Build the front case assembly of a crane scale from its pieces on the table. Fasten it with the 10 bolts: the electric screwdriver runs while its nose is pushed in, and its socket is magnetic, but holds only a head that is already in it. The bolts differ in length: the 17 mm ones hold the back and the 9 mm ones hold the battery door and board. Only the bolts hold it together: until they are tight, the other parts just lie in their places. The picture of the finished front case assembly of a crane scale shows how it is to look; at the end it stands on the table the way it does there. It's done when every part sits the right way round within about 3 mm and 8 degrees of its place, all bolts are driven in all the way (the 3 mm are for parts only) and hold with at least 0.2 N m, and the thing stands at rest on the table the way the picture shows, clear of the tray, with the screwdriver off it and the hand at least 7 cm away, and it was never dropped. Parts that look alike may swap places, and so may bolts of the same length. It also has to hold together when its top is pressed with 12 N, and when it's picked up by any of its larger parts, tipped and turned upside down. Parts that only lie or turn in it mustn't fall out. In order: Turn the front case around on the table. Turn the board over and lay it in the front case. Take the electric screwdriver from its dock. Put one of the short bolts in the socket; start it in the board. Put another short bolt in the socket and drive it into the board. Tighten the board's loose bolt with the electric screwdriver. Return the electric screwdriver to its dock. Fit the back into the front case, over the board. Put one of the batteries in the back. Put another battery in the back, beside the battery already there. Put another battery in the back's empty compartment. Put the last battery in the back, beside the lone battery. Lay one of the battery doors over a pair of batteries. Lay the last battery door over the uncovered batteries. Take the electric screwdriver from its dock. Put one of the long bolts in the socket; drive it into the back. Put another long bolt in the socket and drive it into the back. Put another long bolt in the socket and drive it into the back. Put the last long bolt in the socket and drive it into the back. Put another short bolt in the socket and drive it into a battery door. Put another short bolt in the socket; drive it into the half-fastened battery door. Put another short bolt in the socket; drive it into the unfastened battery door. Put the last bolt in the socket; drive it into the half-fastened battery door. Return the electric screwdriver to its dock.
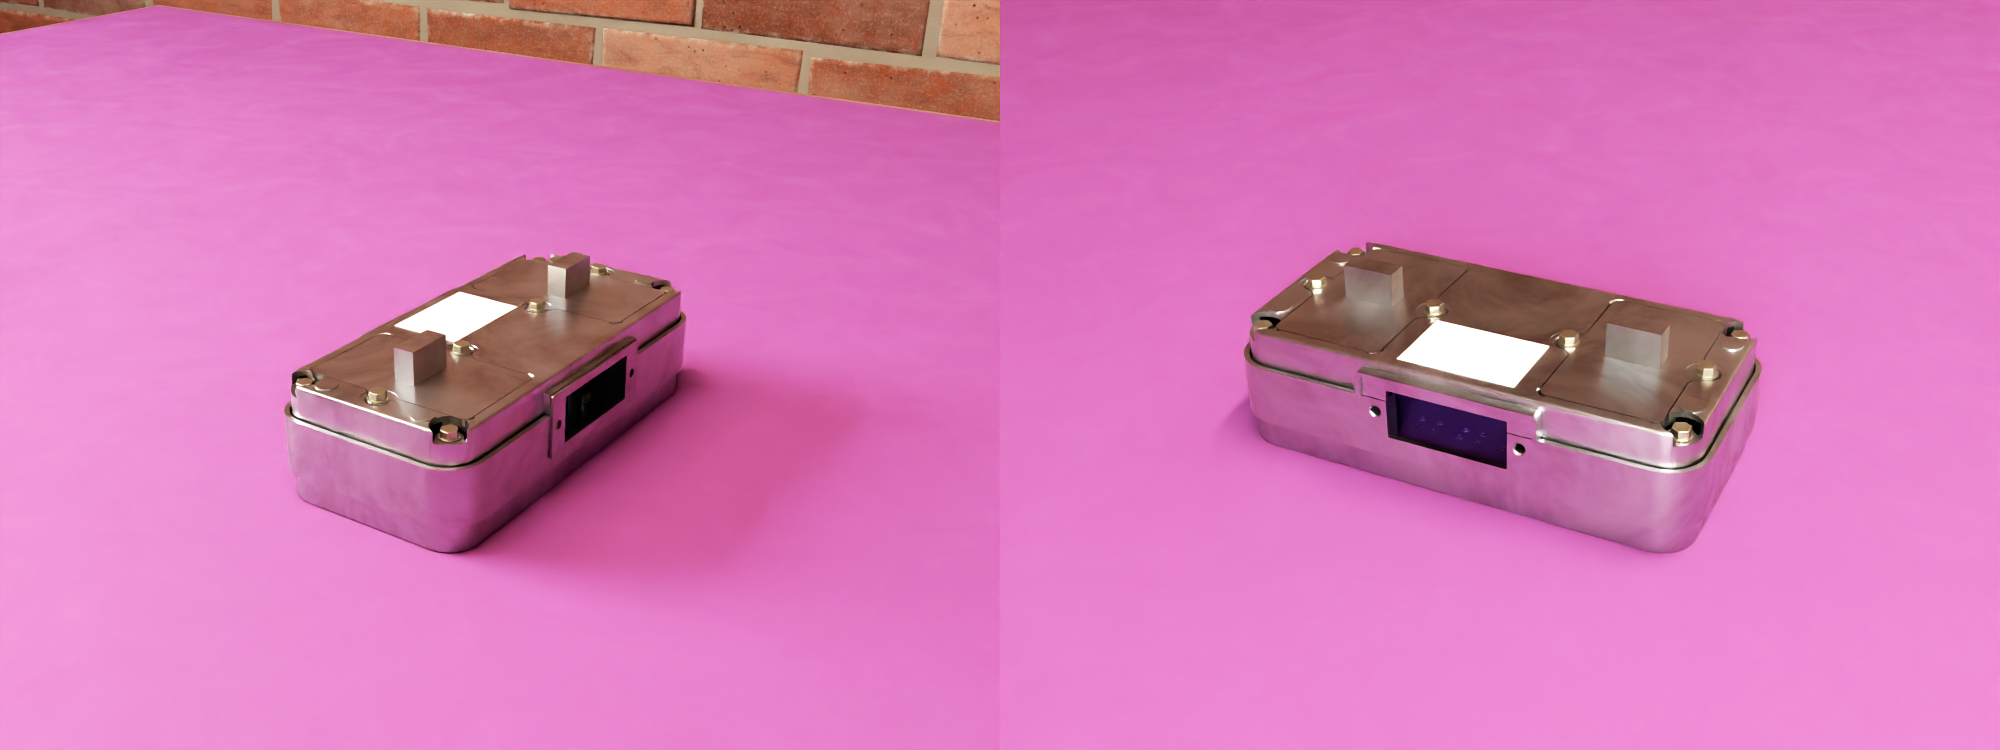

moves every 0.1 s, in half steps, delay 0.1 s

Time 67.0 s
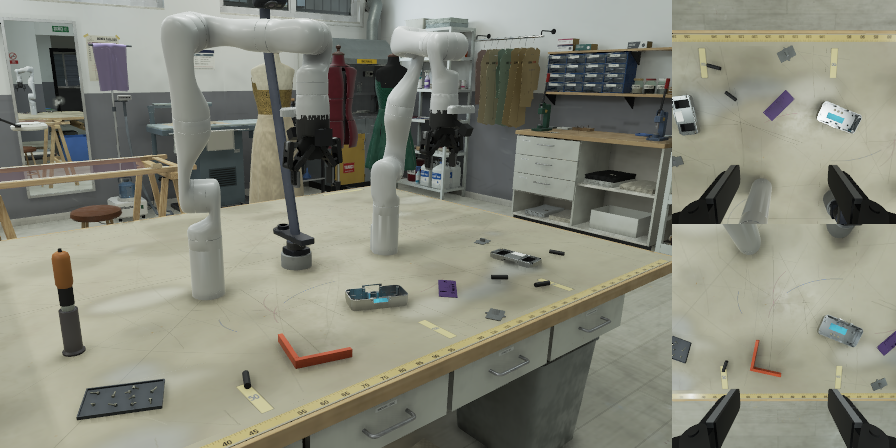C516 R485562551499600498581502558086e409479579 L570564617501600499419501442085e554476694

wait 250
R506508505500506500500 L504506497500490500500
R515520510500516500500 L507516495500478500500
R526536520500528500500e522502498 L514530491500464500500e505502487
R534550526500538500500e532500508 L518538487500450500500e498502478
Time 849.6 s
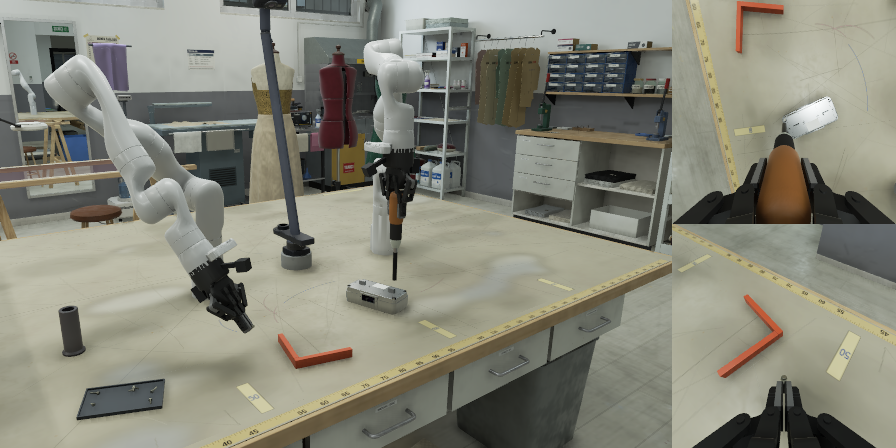C516 R448631513559580486475501403002e354509547 L534584571500600497454502589036e530489650

R559506587500450466500 L469496509
R554508591503452468500 L451494513
R551512592505452469500 L436494514
R549514593508452471500 L420494515
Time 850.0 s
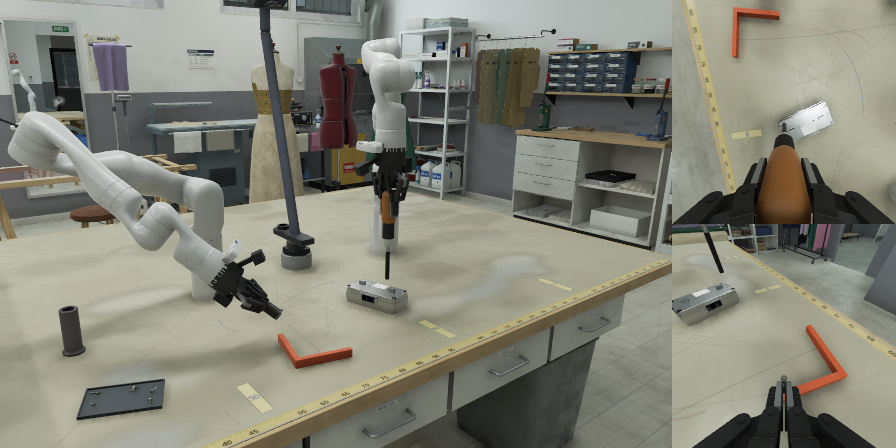C516 R463632533578561514516501401002e333549536 L526583573499600497454502589036e527488652

R549514593510452472500 L413494516502500501500
R547514596512452472500 L409494518
R546512598516454474500 L409494518
R545512595516454477500 L410496517
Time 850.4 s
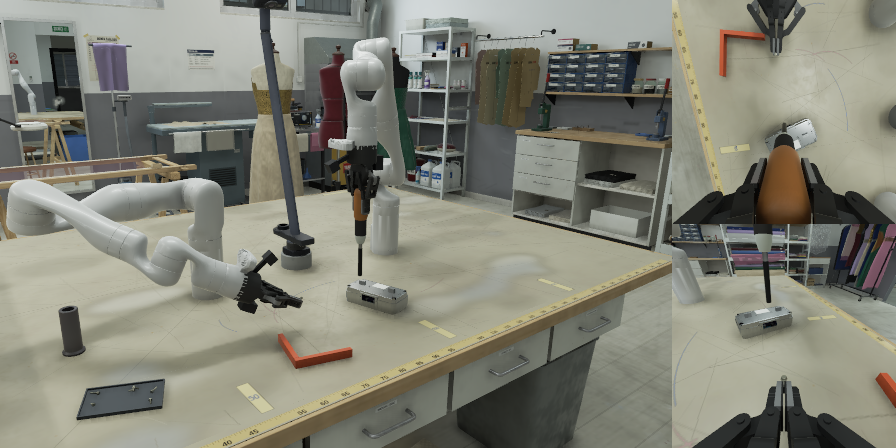C516 R474635553579541545550500413002e337582525 L507582577499600498454502589036e520488654

R543510592517454480500 L417496516
R538508583516458481500 L429500515
R531508570515464485500 L444506512
R523506550512474490500 L468514506
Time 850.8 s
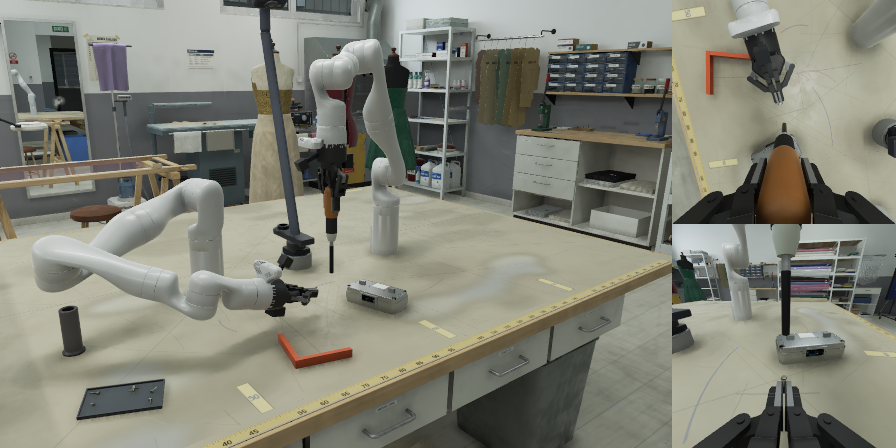C516 R483638572565523573575500433002e355605516 L490582580499600498454502589036e514489655

R516502531507484495500 L486516502
R506500514504494497500
R500500504 L499500502
hold
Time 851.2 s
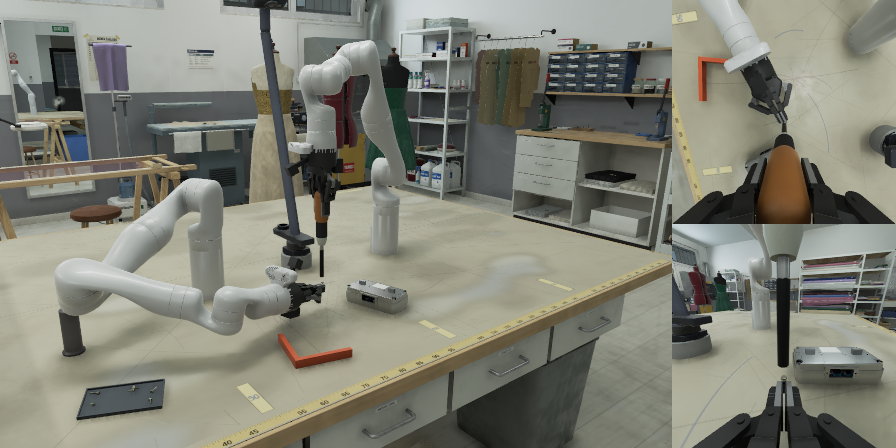C516 R486638578558517580581500441002e361610514 L487585580499600498454501589036e513490654

hold
hold
hold
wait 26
L500498500500506500500
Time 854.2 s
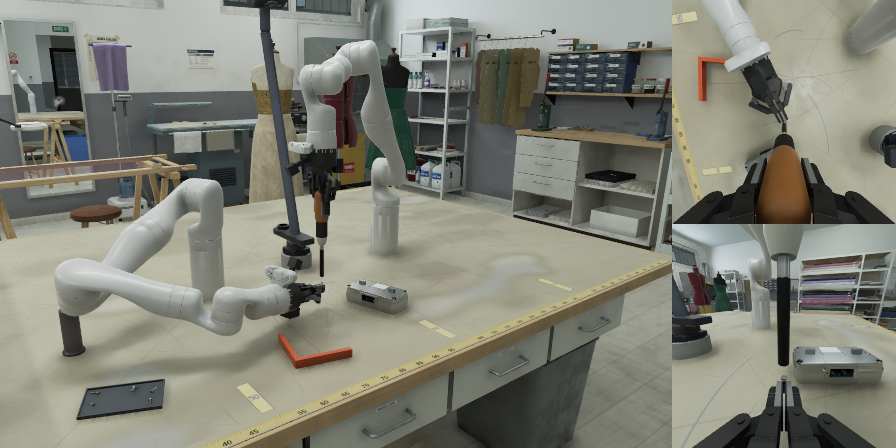C516 R485638578558517580581500441002e360610514 L487585581499600498454501589036e513490654

L501500498500520500500
L503500499500532500500
L503502499500534500500
L499500502500534500500
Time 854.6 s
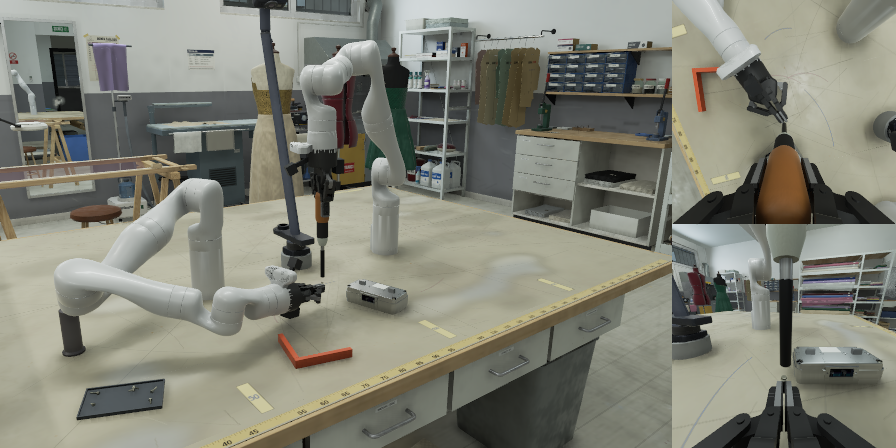C516 R485638578558517580581500441002e360610514 L487585580499600498472501596036e515490654

L498500499500534500500
L501500498500534500500
L501500498500534500500
L499500502499536502500
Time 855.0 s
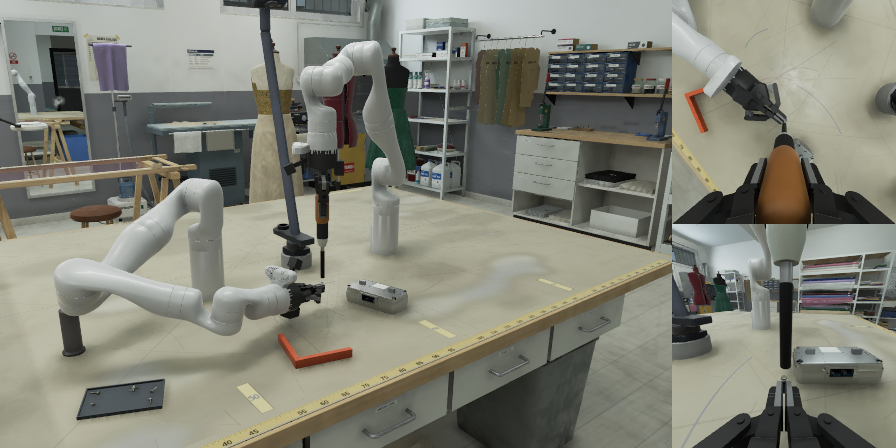C516 R485638578558517580581500441002e360610514 L487586580498600499498501600036e516490653

L499500502500534500500
L501500498500534500500
L498500499500534500500
L500502500500534500500
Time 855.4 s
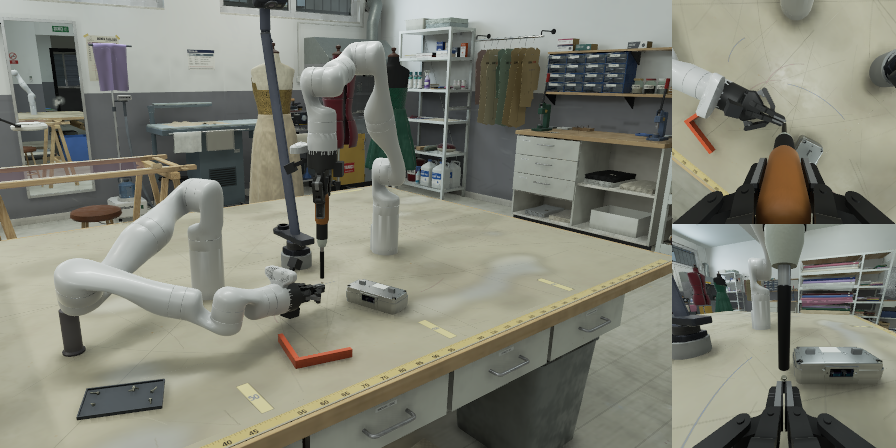C516 R485638578558517580581500441002e360610514 L487586580498600499524501597036e518490652

L500500500500534500500
L501500498500534500500
L500500500499534502500
L500500500499528502500
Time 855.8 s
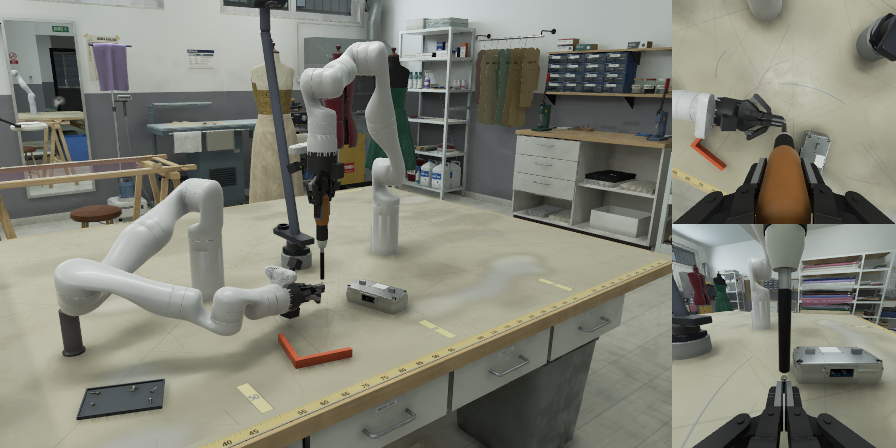C516 R485638578558517580581500441002e360610514 L487587581498600500548502588036e520490651

L500498500500514500500
hold
hold
hold
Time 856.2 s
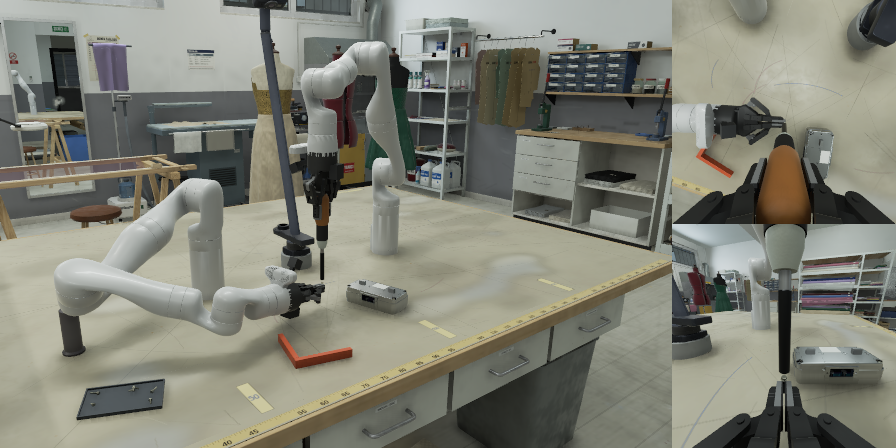C516 R485638578558517580581500441002e360610514 L487587581498600500553501585036e520490651

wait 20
L500500500
L498502499501500498500
L498506499
L498506499
L501504498
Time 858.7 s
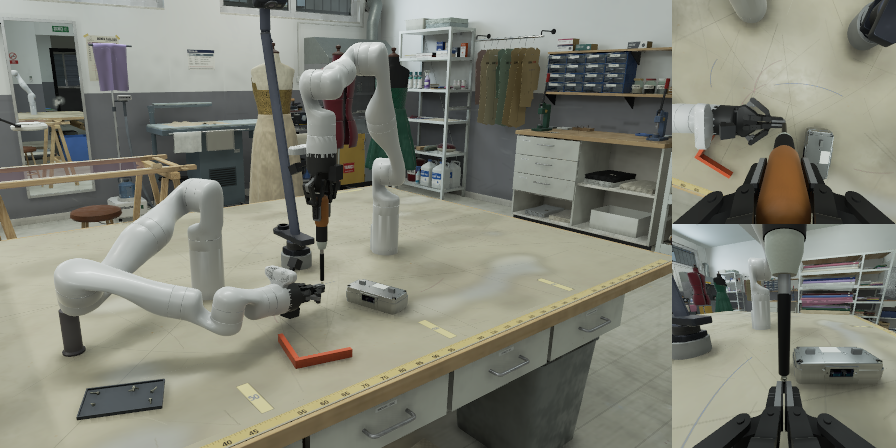C516 R485638578558517580581500441002e360610514 L486588580498600500553501585036e519491650

L500502500
L500502500
hold
hold
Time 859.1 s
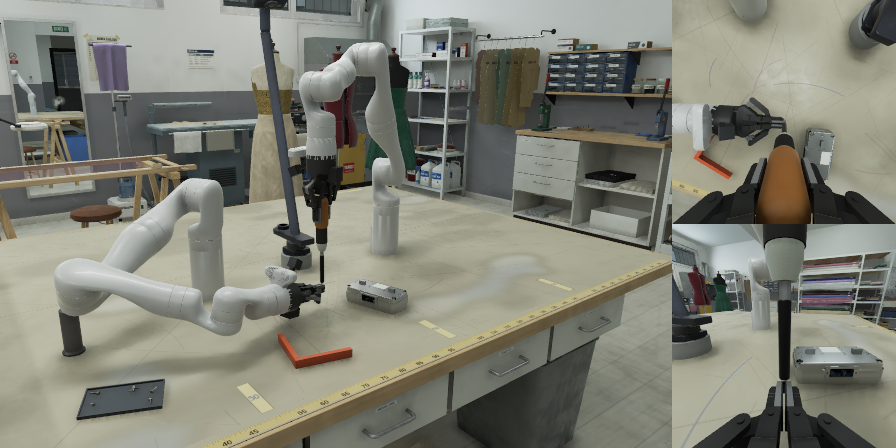C516 R485638578558517580581500441002e360610514 L486589580498600500553501585036e519491650

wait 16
L500498500
L500496500
hold
hold
hold
hold
L500498500
L500500500500498500500
L500500500500484500500
L500500500500470500500
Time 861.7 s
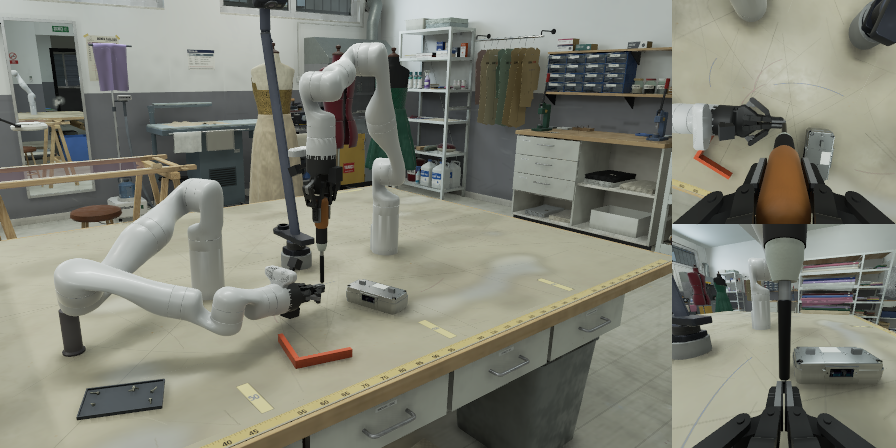C516 R485638578558517580581500441002e360610514 L486589580498600500552501586036e519491650

L500500500500466500500
L500500500500464500500
L500498500500464500500
L500498500500464500500
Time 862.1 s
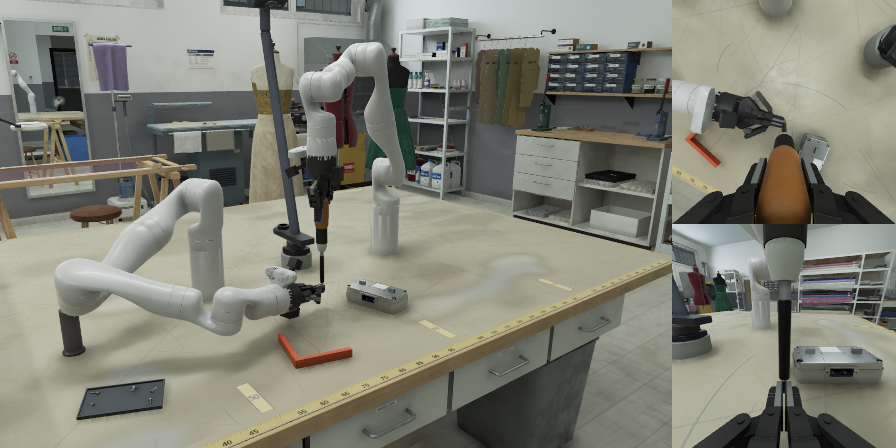C516 R485638578558517580581500441002e360610514 L487589580498600500527501596036e517491651

L500500500500464500500
L500500500500464500500
L500500500500464500500
L502500501500464500500
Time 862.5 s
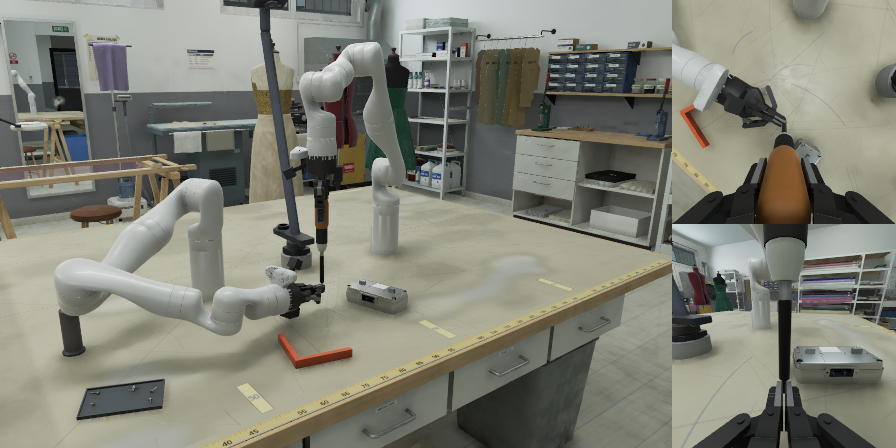C516 R485638578558517580581500441002e360610514 L487589580498600499500501600036e515491651

L502498501500464500500
L502498501500464500500
L500500500500464500500
L500500500500464500500
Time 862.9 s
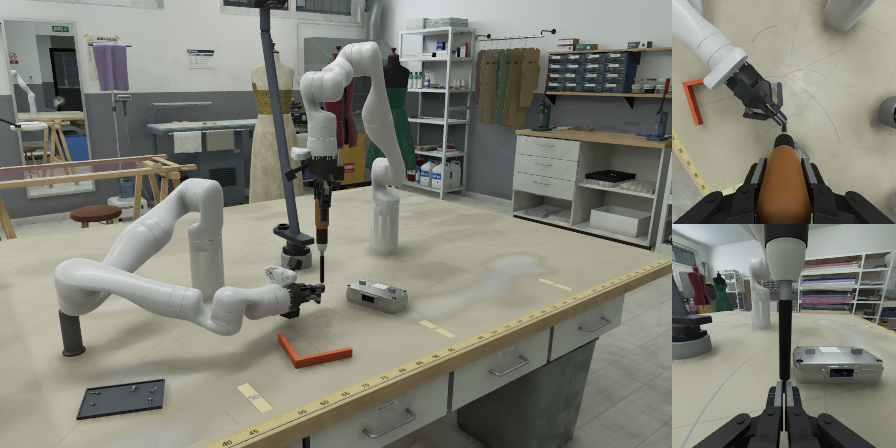C516 R485638578558517580581500441002e360610514 L487589580498600499473501596036e514491653

L500500500500464500500
L500500500500464500500
L500500500500472500500
L500500500500494500500
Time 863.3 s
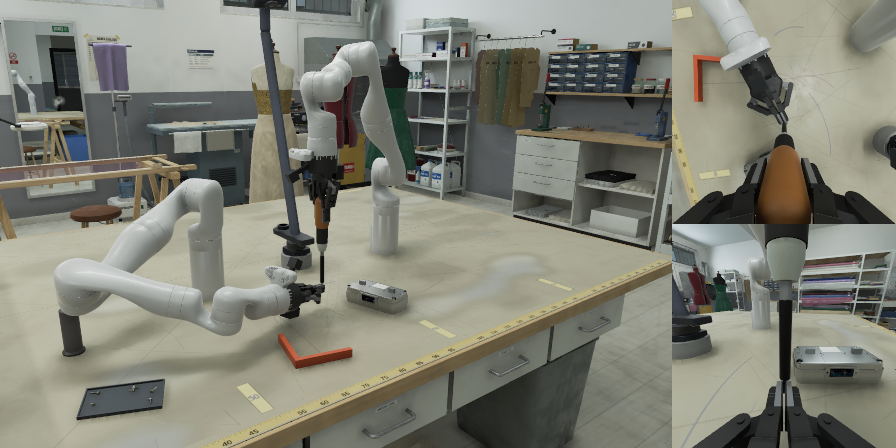C516 R485638578558517580581500441002e360610514 L487589580499600498449501586036e512491653

L500500500500512500500
hold
hold
R500498500
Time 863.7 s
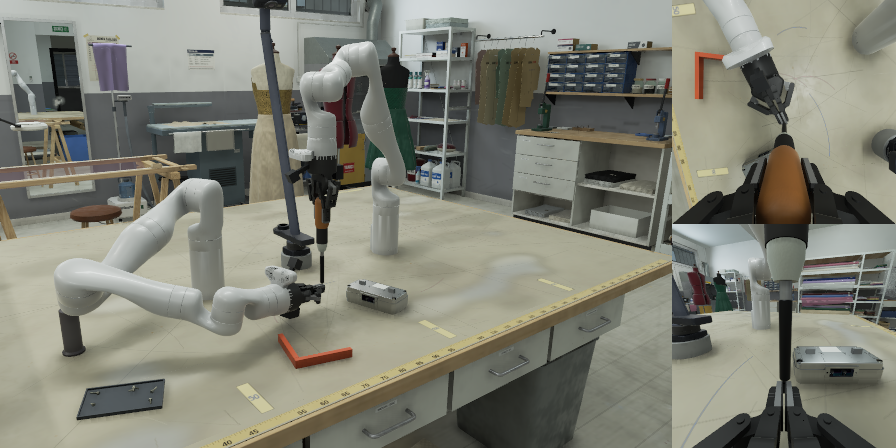C516 R485638578558517580581500441002e360610514 L487589580499600498452501587036e513491653

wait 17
L500498500
hold
L499496502
hold
hold
L500498500
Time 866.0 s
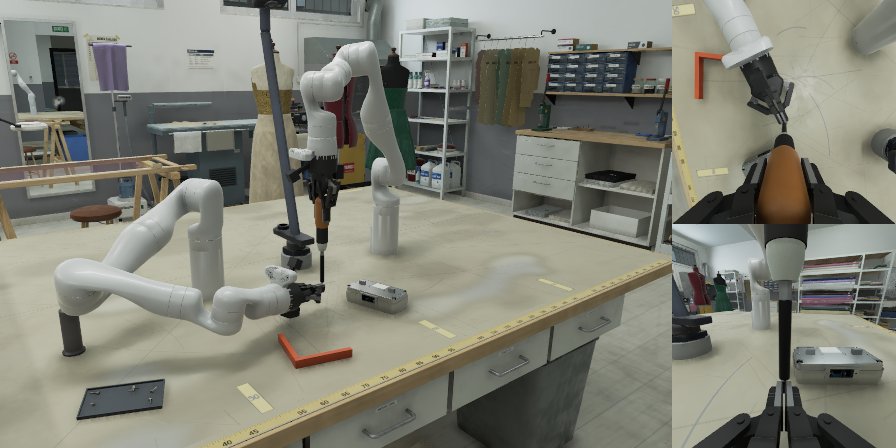C516 R485638578558517580581500441002e360610514 L487589580499600498452501587036e513491653

L500500500
L500502500500506500500
L500500500500520500500
L501500498500532500500
L501500498500536500500
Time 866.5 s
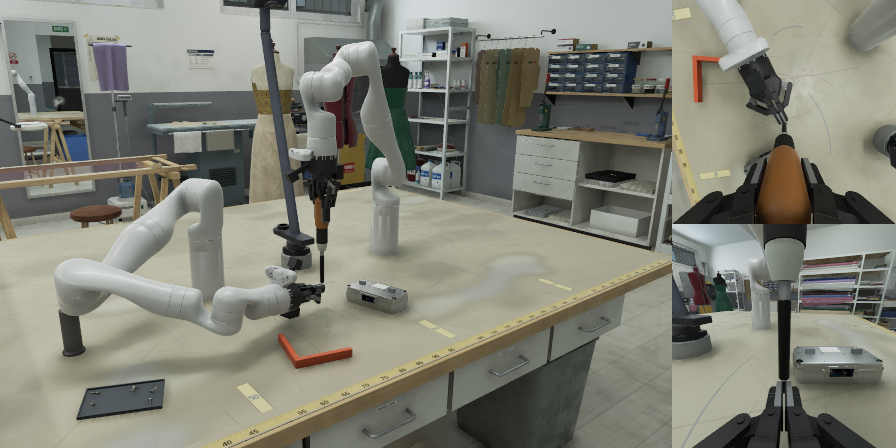C516 R485638578558517580581500441002e360610514 L487589580499600499461501592036e513491653

L500500500500536500500
L499500502500536500500
L500500500500536500500
L500500500500536500500
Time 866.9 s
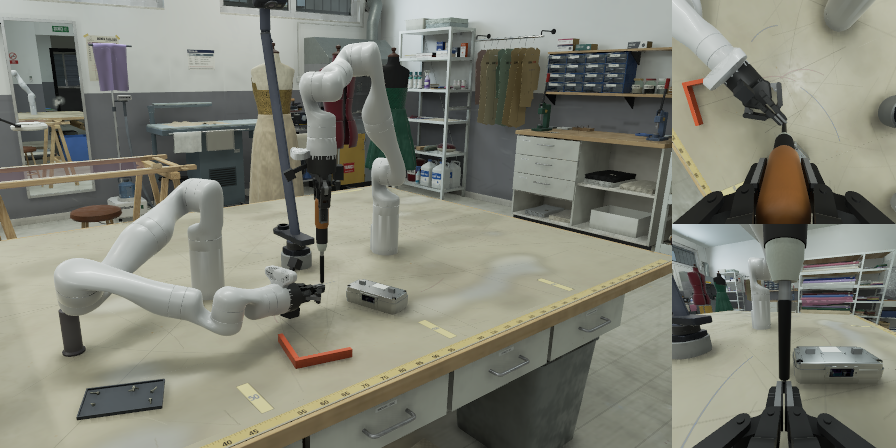C516 R485638578558517580581500441002e360610514 L487589580499600499487501599036e515490652

L500500500500536500500
L500500500500536500500
L501500498500536500500
L500500500500536500500
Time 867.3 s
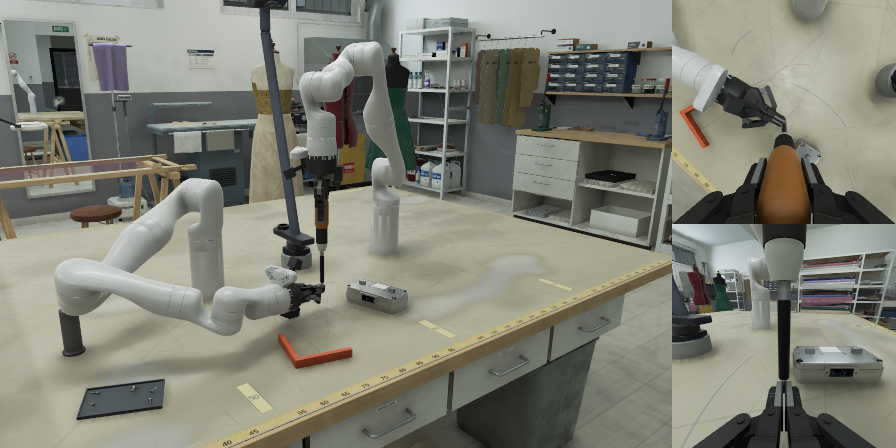C516 R485638578558517580581500441002e360610514 L487589580498600499514501599036e517491651

L500500500500536500500
L500500500500536500500
L500500500500536500500
L500500500500536500500
